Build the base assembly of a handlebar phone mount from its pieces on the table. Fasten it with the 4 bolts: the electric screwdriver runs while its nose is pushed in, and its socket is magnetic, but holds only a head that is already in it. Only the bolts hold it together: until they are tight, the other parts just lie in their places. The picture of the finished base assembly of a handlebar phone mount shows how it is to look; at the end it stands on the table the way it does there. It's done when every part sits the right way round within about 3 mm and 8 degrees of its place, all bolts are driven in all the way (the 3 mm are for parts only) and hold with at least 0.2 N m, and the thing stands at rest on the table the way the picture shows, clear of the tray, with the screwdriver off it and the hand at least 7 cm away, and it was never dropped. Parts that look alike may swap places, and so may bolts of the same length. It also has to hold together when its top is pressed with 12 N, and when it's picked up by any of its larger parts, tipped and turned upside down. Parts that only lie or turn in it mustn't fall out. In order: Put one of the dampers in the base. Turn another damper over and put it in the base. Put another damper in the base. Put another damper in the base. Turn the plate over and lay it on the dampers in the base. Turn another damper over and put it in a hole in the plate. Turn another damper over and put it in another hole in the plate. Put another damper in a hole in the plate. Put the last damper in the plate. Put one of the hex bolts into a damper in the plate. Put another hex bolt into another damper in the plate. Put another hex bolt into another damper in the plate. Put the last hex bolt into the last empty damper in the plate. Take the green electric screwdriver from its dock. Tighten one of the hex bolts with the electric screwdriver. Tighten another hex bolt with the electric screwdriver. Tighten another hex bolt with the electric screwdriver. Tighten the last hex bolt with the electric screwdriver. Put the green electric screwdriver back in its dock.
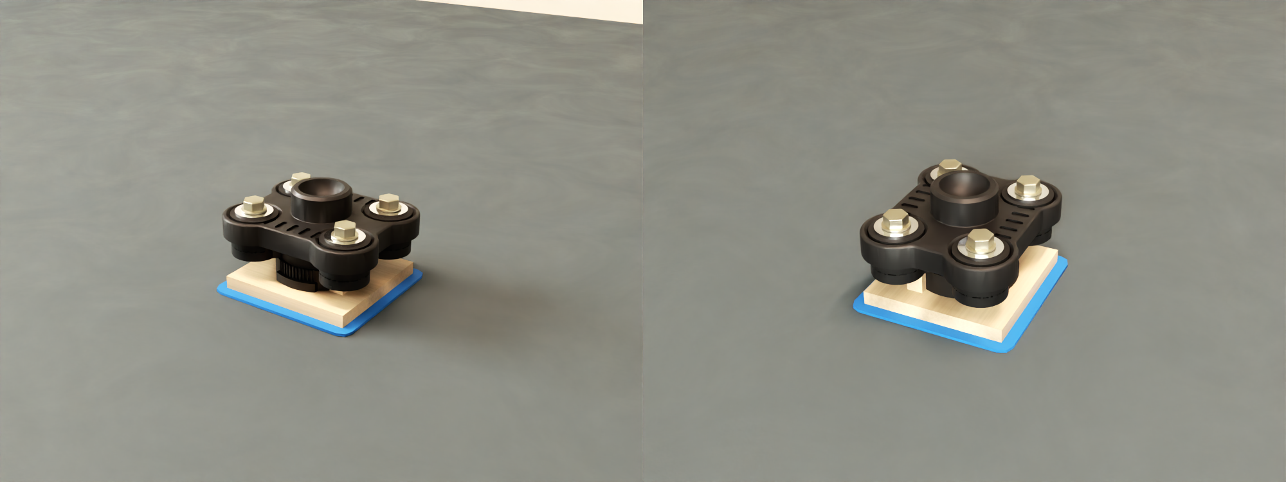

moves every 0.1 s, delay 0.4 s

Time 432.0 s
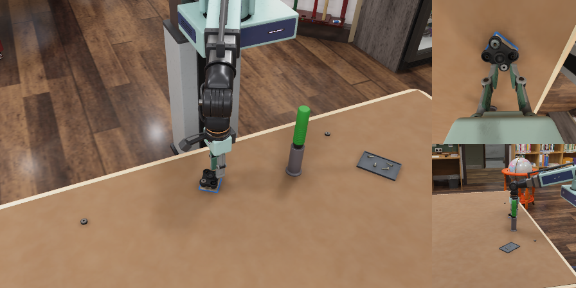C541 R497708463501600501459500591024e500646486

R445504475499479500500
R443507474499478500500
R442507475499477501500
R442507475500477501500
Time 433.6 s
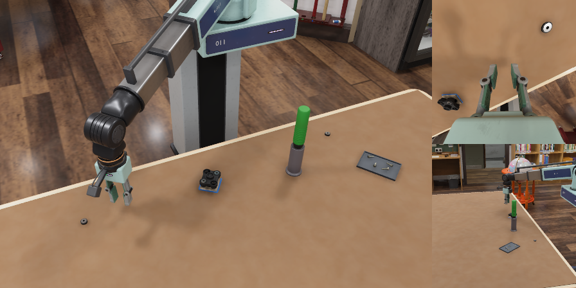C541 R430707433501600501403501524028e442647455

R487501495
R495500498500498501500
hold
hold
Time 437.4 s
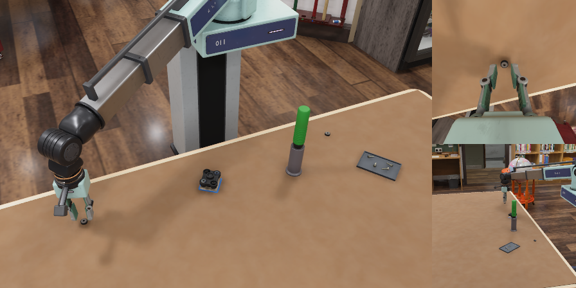C541 R409711424501600501400501496028e423651445

hold
hold
R500501500500500500494
hold
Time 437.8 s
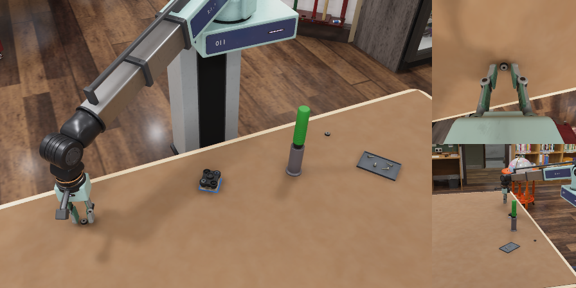C541 R409715424501600501400501496028e423654446

hold
hold
R500500500500500500495
hold
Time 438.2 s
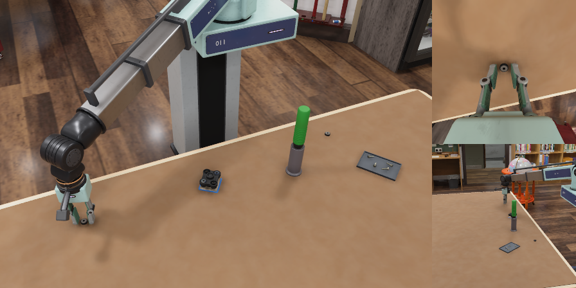C541 R409715424501600501400501496026e423655446

hold
hold
hold
hold
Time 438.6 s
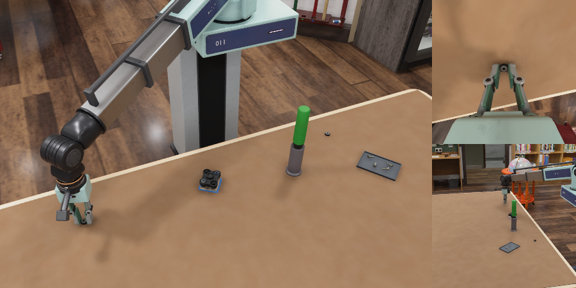C541 R409716424501600501400501496017e423655446

hold
R500501500
hold
hold
R500501500500500500494
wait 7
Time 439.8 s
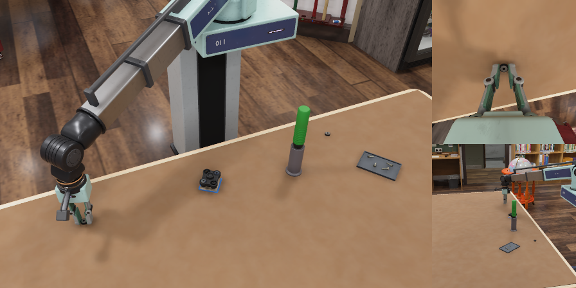C541 R409716424501600500400501496017e423655446

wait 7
R500498500
R500493500
R503485501500499500500
R509477504500498500500
R521478509500496500500
R535484516500494500500
R546492523500492500500
R552496528500491500500
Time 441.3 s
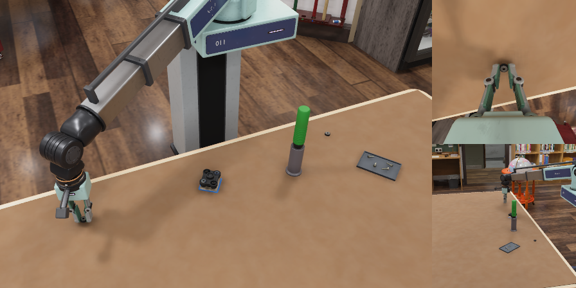C541 R410713425501600501400501496017e423653446

R554497529500490500500
R554496529500490499500
R554497528500491499500
R553498528500491500500
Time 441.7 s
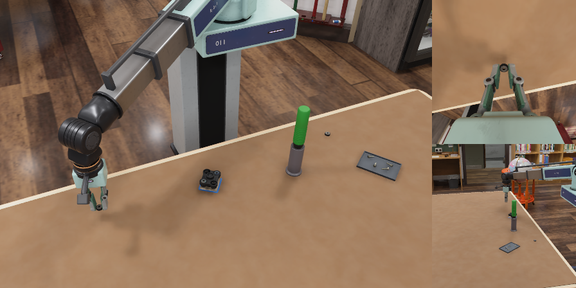C541 R422707430500600501401500488017e433647452

R553499527500491500500
R553498526500491500500
R554497526500491499500
R554497526500490499500
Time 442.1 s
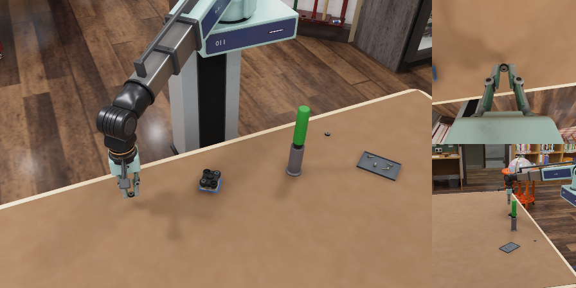C541 R441706440501600500403501477017e450646462

R555498527500490499500
R554498528501490500500
R552498527501491500500
R548498524500492499500
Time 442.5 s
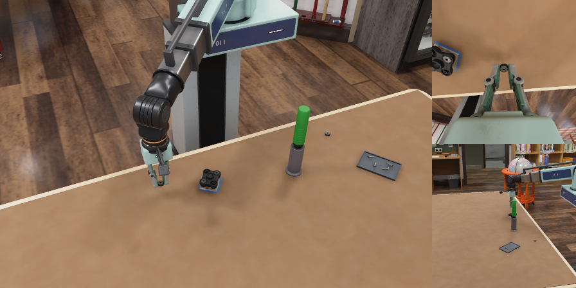C541 R460705449500600500406500466017e467645473

R540499519500493499500
R529499514500495499500
R517499508
hold
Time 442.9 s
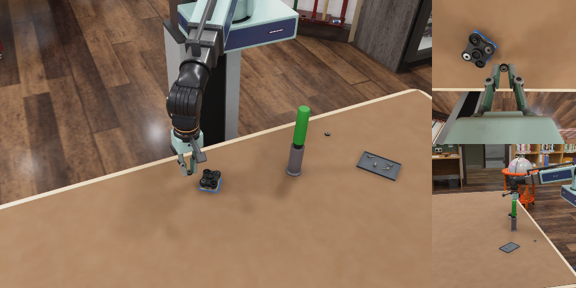C541 R479704458500600501411500455017e484644482

R502500501500499500500
hold
hold
hold
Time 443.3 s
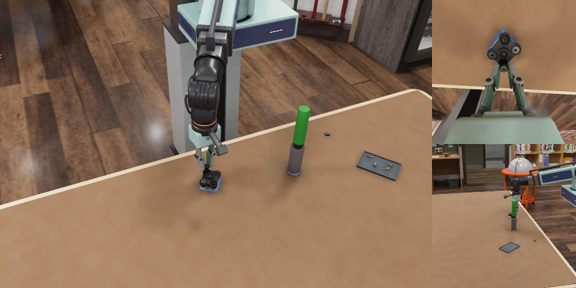C541 R489704463500600501413501450017e493643488

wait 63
R501503500
R501507500
R500510501
R499511501
R499508500
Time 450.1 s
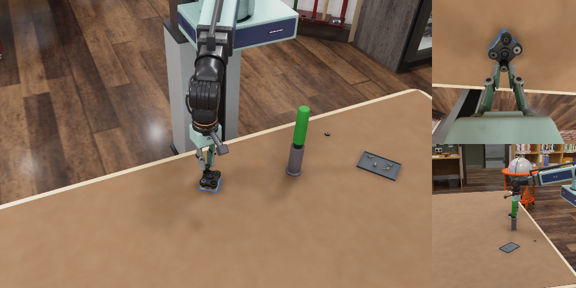C541 R489704463500600501414501449017e493643489

R500506500
R500503500
hold
hold
